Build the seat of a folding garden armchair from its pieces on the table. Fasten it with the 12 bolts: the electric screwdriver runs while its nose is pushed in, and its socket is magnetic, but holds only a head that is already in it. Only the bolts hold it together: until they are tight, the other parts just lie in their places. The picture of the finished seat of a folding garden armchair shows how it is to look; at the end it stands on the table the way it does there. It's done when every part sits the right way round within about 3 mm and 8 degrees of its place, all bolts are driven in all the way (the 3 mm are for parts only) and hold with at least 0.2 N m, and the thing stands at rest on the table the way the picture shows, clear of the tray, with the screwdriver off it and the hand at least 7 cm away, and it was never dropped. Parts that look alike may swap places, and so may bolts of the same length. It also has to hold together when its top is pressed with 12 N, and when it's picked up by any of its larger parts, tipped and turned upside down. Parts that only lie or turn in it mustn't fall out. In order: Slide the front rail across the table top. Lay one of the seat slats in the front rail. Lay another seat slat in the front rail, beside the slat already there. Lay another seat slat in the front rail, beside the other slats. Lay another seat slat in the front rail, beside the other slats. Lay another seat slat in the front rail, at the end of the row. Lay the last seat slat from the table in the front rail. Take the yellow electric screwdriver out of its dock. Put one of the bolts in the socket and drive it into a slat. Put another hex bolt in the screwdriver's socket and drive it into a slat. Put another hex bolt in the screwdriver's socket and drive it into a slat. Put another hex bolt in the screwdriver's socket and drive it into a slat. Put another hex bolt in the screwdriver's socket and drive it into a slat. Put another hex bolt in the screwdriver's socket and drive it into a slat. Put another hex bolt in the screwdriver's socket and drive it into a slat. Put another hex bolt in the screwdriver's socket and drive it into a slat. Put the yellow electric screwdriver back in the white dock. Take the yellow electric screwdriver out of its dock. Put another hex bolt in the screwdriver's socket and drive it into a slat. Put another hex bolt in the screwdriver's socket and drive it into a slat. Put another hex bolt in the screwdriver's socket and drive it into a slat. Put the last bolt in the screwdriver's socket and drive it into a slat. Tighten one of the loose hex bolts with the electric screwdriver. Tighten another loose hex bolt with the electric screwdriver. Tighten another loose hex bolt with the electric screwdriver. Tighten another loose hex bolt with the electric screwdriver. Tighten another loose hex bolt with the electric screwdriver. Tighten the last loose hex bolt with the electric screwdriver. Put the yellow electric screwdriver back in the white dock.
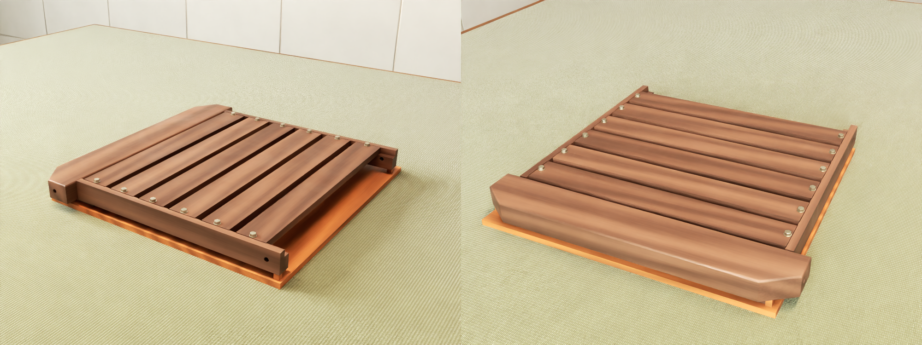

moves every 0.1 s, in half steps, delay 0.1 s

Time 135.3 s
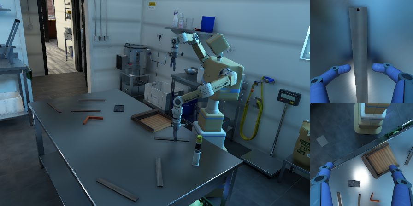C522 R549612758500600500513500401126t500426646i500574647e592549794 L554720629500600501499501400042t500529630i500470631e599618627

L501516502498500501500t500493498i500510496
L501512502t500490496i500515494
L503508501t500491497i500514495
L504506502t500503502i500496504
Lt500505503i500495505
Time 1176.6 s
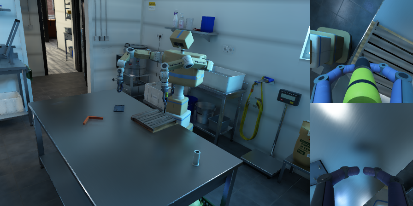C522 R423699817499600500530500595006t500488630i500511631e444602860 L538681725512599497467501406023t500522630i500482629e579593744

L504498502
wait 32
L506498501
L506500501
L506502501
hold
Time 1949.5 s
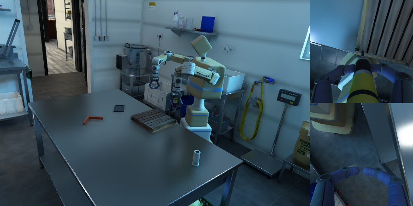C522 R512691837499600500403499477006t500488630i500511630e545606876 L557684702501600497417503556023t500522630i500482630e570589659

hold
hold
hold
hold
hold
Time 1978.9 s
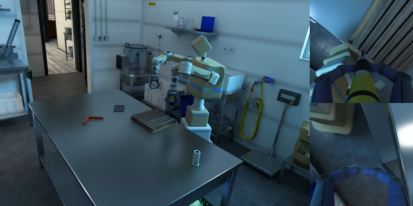C522 R512691837499600500403499477006t500488630i500511630e545606876 L551684710502600498402502518023t500521630i500482630e565590666

L502494496
hold
L504494500
Li500529476
hold
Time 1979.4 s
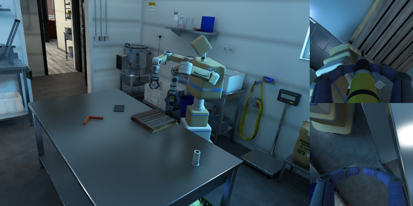C522 R512691837499600500403499477006t500488630i500511630e545606876 L551684709502600498402503518023t500521630i500482630e565590665

L503496501
hold
hold
hold
hold
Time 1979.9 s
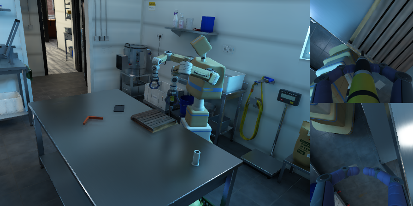C522 R512691837499600500403499477006t500488630i500511630e545606876 L551684709502600498402502518023t500521630i500482630e565590665

hold
hold
hold
hold
hold
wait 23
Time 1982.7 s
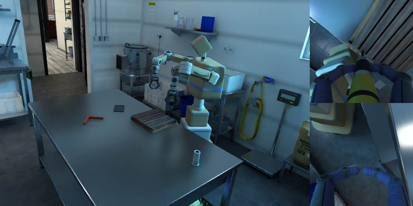C522 R512692837499600500403499477006t500488630i500511630e545606876 L551684709502600498402502518023t500521630i500482630e565590665

hold
hold
hold
hold
hold
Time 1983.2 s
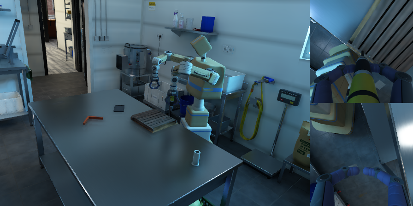C522 R512692837499600500403499477006t500488630i500511630e545606876 L551684709502600498402502518023t500521630i500482630e565590665

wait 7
L503498498
L503506498
L502514499
L502518499
L503516498i500529477
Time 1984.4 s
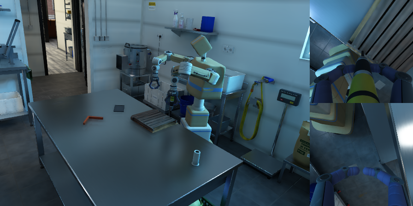C522 R512691837499600500403499477006t500488630i500511630e545606876 L551685709502600498402502518023t500522630i500482629e565591665

L506516498i500529479
L505516497t500481489i500529483
hold
hold
hold
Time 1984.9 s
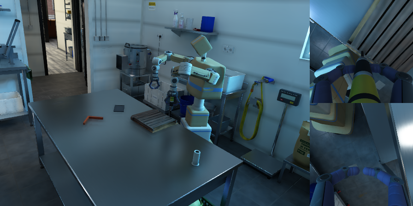C522 R512692837499600500403499477006t500488630i500511630e545606876 L551686709502600498402502518023t500522628i500481628e564592665

L503516498
hold
hold
hold
hold
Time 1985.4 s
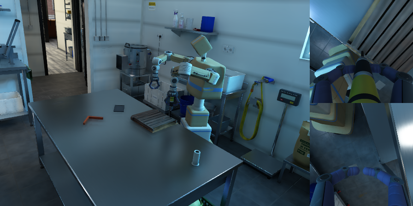C522 R512692837499600500403499477006t500488630i500511630e545606875 L550686710502600498402502518023t500522628i500481627e564592666

hold
hold
hold
hold
L505516497
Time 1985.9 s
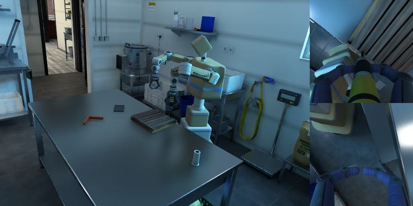C522 R512692837499600500403499477006t500488630i500511630e545606875 L550686709502600498402502518023t500522628i500481628e564592666

hold
hold
hold
hold
hold
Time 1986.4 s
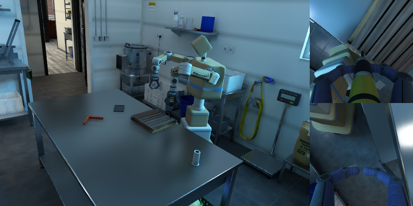C522 R512692837499600500403499477006t500488630i500511630e545606875 L551686709502600498402502518023t500522628i500481627e564592665

L503514498
L503516498
hold
hold
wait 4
Le487604480
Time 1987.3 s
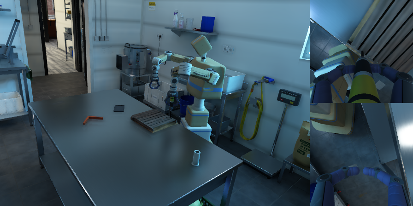C522 R512692837499600500403499477006t500488630i500511630e545606875 L551686710502600498402502518024t500522628i500481627e564592666

hold
hold
hold
hold
hold
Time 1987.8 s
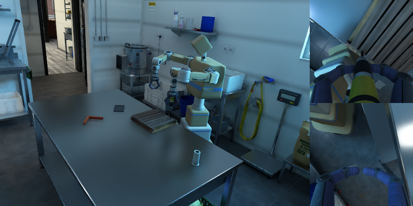C522 R512692837499600500403499477006t500488630i500511630e545606875 L550686710502600499402502518023t500522628i500482628e563604663

hold
hold
hold
hold
hold
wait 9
